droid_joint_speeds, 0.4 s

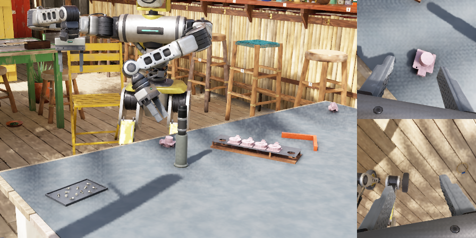R joints 103 57 -90 108 -80 98 33, 418 -252 247, 1 0 -100, 31 -95 0, 64. L joints 91 6 -113 72 -103 99 -30, 508 121 103, 13 59 -80, 99 -15 5, 62. Torso joints 379. Base. Camera 2145 384 589, -95 -12 -29, -13 99 2

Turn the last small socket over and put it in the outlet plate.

[0.00, 0.00, 0.00, 0.00, 0.00, 0.00, 0.00, 0.42, -0.29, -0.43, -0.23, -0.73, -0.16, -0.05, -0.36, 0.43, 0.000, 0.000, 0.000, 0.000]
